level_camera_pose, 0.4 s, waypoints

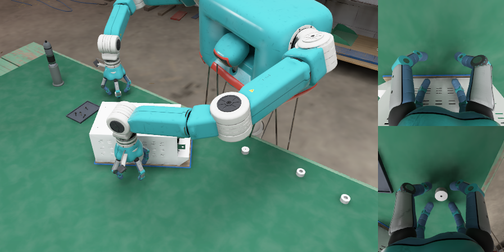R -294 828 1163, 1 100 0, 96 -1 26, 50, tips 0 -32 123, 31 0 123, 0 31 123, -32 0 123. L -175 799 714, 0 100 6, -75 4 -66, 71, tips 0 42 123, 41 0 123, 0 -43 123, -42 0 123. Base. Camera 848, 0 66 75, 100 0 0
R427707541501600500596499526050t500500500i500500500m500500500r500500500 L456700429500600506425504434071t500500500i500500500m500500500r500500500 B500500500

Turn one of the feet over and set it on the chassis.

R427708541501600500596499526048t500503500i497500500m500497500r502500500
